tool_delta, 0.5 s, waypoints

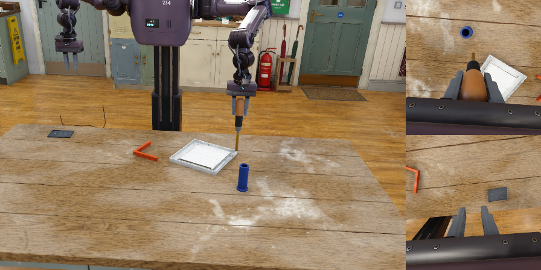R -574 471 1694, -1 100 0, -100 -1 6, 26. L 165 547 1408, 0 100 0, -100 0 6, 35. Base. Camera 862, 2 42 91, 100 -4 0

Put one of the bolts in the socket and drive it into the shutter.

R499504501500500500500 L500503498500500500490 B410451500
